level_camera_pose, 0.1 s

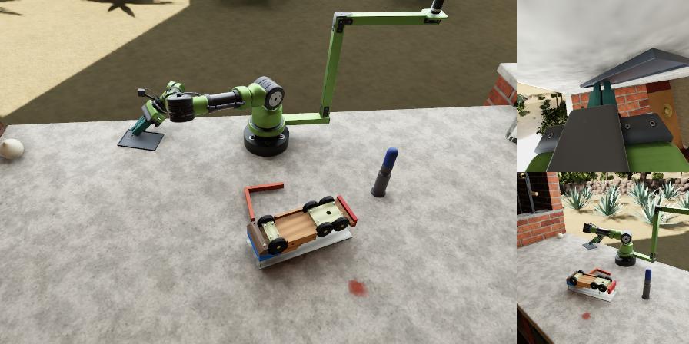R -459 904 1098, -72 58 -37, 46 0 -89, 6. Camera 1685, 0 71 70, 100 -1 0
R385726525428558463546500411006

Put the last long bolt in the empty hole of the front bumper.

R386724524428559463546501411000
